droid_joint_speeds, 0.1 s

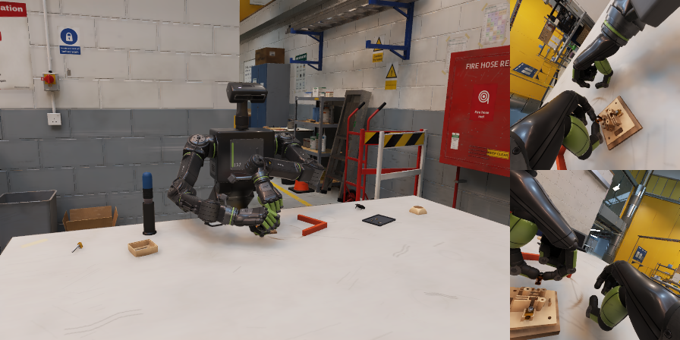R joints 58 24 -39 51 117 -60 -61, 644 -92 31, 9 66 -74, 47 63 62, 5, tips 18 32 107, 18 62 108, 6 43 74, -10 40 66, -22 39 60. L joints 74 1 -75 84 28 -98 62, 545 -62 35, 11 21 -97, -99 9 -9, 0, tips 18 -37 106, 19 -56 107, 7 -44 66, -10 -41 60, -22 -41 54. Torso joints 243. Base. Camera 1724 -554 468, -92 34 -19, 34 94 1

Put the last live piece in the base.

[0.00, 0.00, 0.00, 0.00, 0.00, 0.00, 0.00, 0.95, 0.000, 0.000, 0.000, 0.000, 0.000, 0.000, 0.000, 0.000, 0.000, 0.000, 0.000, 0.000, 0.000, 0.000, 0.000, -0.04, 0.01, -0.04, 0.01, -0.08, 0.05, 0.03, 1.00, 0.000, 0.000, 0.000, 0.000, 0.000, 0.000, 0.000, 0.000, 0.000, 0.000, 0.000, 0.000, 0.000, 0.000, 0.000, 0.000, 0.000, 0.000, 0.00]
